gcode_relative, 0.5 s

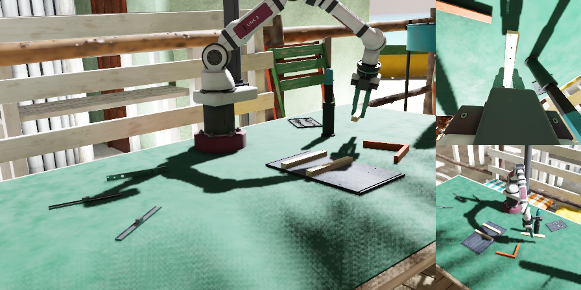R 265 362 88, -29 13 -95, -86 -47 20, 17. Camera 1165 -851 396, -78 56 -26, 60 80 -5

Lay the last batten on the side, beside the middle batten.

G91 G1 X72.2 Y-94.1 Z-0.4 A1.3 B0.3 C-9.8 S0.4
